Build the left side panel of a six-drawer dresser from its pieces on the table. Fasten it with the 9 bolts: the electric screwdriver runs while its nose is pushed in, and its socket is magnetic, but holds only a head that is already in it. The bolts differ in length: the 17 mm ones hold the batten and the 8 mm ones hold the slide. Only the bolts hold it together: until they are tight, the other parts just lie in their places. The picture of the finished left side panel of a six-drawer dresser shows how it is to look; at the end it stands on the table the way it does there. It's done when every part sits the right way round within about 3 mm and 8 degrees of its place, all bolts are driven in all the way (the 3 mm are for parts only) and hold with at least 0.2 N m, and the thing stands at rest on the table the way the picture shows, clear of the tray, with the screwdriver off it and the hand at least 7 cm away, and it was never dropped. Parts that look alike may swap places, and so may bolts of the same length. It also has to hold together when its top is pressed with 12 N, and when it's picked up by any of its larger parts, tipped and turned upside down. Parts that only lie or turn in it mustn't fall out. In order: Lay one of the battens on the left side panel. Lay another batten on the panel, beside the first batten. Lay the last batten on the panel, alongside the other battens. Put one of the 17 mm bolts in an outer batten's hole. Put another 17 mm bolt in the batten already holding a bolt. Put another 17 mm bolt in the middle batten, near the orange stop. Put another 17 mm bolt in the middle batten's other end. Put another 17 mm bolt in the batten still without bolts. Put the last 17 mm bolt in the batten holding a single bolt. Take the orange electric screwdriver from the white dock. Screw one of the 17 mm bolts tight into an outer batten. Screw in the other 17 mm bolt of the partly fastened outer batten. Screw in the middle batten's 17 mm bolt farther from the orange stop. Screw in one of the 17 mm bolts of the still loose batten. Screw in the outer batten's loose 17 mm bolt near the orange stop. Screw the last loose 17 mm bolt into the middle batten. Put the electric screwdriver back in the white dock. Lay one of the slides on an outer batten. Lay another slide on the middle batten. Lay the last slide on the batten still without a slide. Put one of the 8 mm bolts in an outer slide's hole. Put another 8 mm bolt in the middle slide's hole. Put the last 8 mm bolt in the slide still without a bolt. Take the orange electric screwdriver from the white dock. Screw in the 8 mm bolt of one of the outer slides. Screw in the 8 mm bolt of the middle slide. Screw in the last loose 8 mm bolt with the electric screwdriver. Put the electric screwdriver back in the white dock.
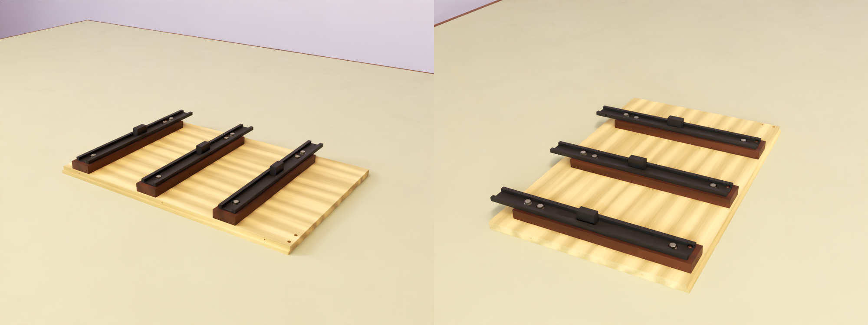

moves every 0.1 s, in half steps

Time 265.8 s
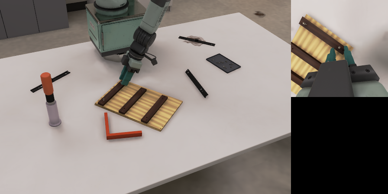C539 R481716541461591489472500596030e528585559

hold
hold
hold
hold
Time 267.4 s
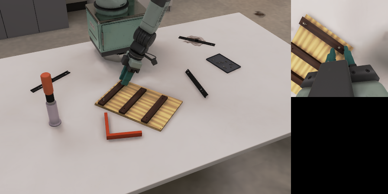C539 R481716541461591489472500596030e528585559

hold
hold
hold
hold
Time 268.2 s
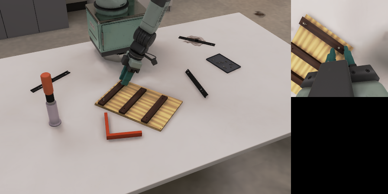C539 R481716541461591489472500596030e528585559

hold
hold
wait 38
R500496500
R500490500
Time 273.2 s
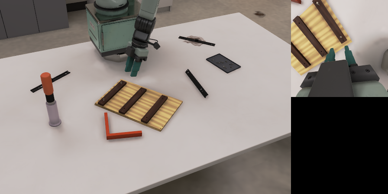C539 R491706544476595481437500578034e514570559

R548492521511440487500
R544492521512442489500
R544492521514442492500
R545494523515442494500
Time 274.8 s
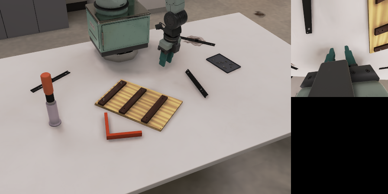C539 R529703561486598511437500423034e520567569

R546498513510442513500
R546498513508440514500
R545498511504442516500
R551500513503440514500
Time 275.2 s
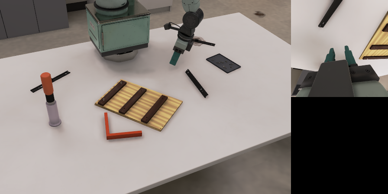C539 R539702564472596507476500403034e528571575

R550502511502442515500
R552502512500440516500
R551504510497442515500
R552504512497440515500
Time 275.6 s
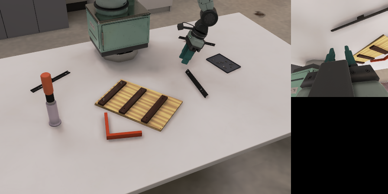C539 R550703566461592492520500402034e537577583

R551502513494442515500
R552502515492442514500
R552504515492440514500
R553502514491442512500
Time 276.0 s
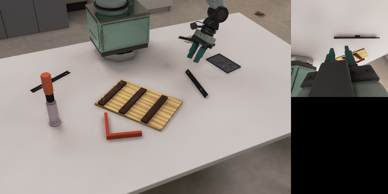C539 R561703569459586470560500420034e544583594

R553504517488442511500
R555504517487440510500
R553504514486440508500e515520569
R556504515485440506500
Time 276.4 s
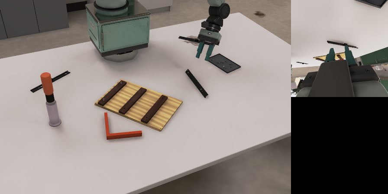C539 R573704573472580446589500454034e548587607

R554506516484442504500
R555506517484440504500
R556506519483440503500
R555508517484440500500
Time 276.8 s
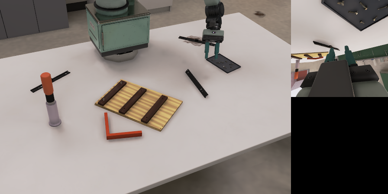C539 R585705576497572430600500496034e549591621

R555510520485440497500
R553510521484440495500
R551512518485444494500
R545516516487450493500
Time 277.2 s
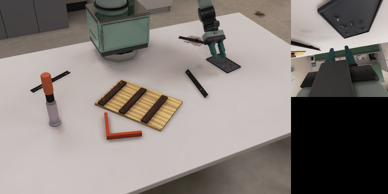C539 R596708580529563428593500538034e548596636

R535518513490460494500
R525518511493470495500
R517514506495480496500
R506510503499490498500
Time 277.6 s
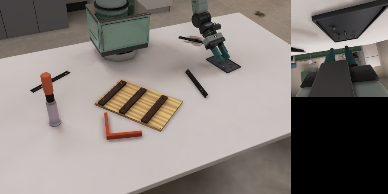C539 R602711583548558434581500558034e549602641

R503506501
hold
hold
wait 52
R500500500500500500477
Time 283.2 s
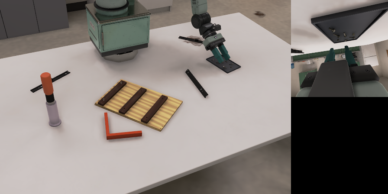C539 R602712583549558434580500560034e549603641

hold
R501504497500498500500
R503508496500494500500
R503510494500492500500
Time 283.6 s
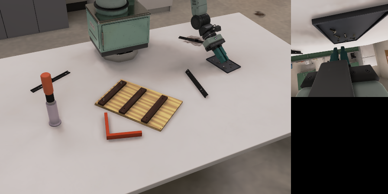C539 R603713582551558436579500562011e549603640

R504512495500492500500
R504514495500492500500
R505516497500492500500
R503516498
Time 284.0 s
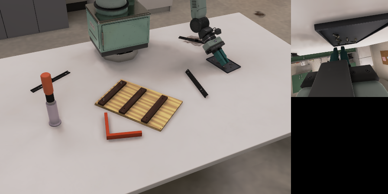C539 R604716581554558439575500566011e551606638

R500514500
R497510499
R499508498
R501506497
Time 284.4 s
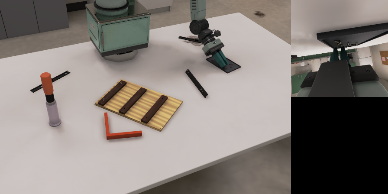C539 R603718581554558439575500566011e551608637

R502504499
hold
hold
R501500502500500500489
hold
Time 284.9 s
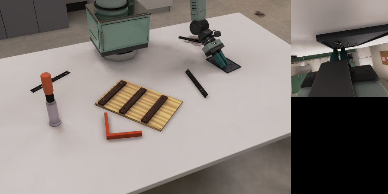C539 R604719581554558439575500566011e551608637

R500500500
hold
hold
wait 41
R500496500
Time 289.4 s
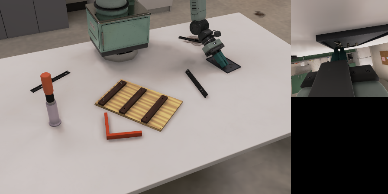C539 R604719581554558439575500566006e551608637

R497490499500502500500
R490482494503506501500
R482474487505512504500
R468470475509522509500
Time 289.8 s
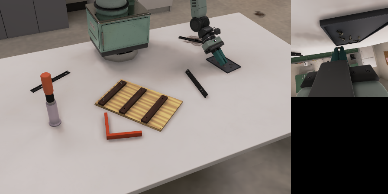C539 R601714579549560437579500561006e551604637

R454468462515532510500e488452491
R436470451520542512500
R424474446523548512500
R418478443526552511500
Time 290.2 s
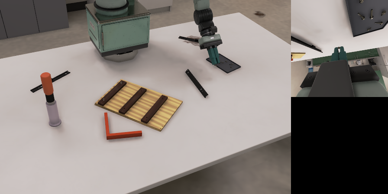C539 R587708569523573436594500534006e548593632

R415482442527552508500
R412488441529554507500
R411490439530554504500
R411492439530554500500
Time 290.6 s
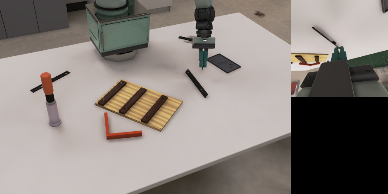C539 R569705556498586448600499495006e545581608

R413492438530554497500
R413492438529552495500
R413492438527550492500
R413492438525552488500
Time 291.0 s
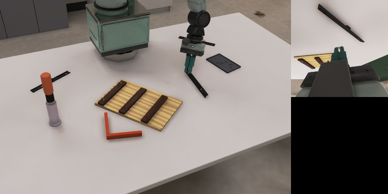C539 R550703543487595470591499458006e533574581

R415494442524550486500
R414496440524550485500
R417498441523550483500
R414500440520550482500
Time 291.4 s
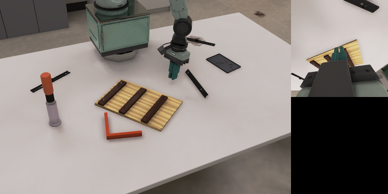C539 R533703530491599491569500427006e513570557

R414502440516550480500
R413502443515550478500
R415504446514548476500
R415506446511548475500
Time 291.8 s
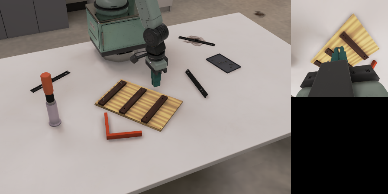C539 R517703520504600502542500409006e486571542

R413508446509550475500
R412510444506552474500
R414510445503550473500
R416512448502548474500
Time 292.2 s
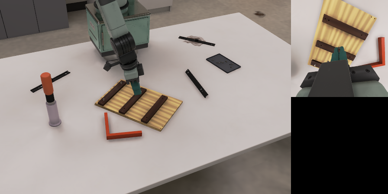C539 R496705506527596501502500400006e456577535

R424516453498544476500
R437520461497536481500
R452522472497528486500
R471520482499516489500
